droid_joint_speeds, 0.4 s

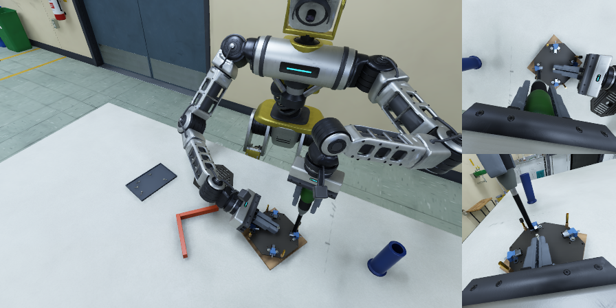R joints 36 23 -52 80 -77 50 -72, 465 44 36, 5 93 -37, 100 -6 0, 3. L joints 79 31 -74 102 -101 101 58, 447 102 155, 7 1 -100, -17 -99 -2, 36. Torso joints 359. Base. Camera 856 24 658, -70 -21 -68, -32 95 4

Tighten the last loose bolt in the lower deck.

[0.00, 0.00, 0.00, 0.00, 0.00, 0.00, 0.00, 0.95, 0.00, 0.01, -0.01, 0.04, -0.02, 0.00, 0.03, 0.76, 0.000, 0.000, 0.000, 0.000]
